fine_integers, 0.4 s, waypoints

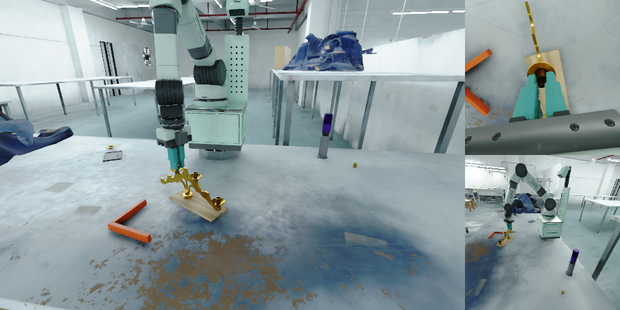R 411 -44 114, 0 0 -100, -84 54 0, 14. Camera 1032 231 401, -92 -14 -36, -15 99 0
41105,-4395,11386,14987,-27580,-22,1364

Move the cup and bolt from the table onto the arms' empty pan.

41110,-4403,11112,14991,-27581,-25,1095
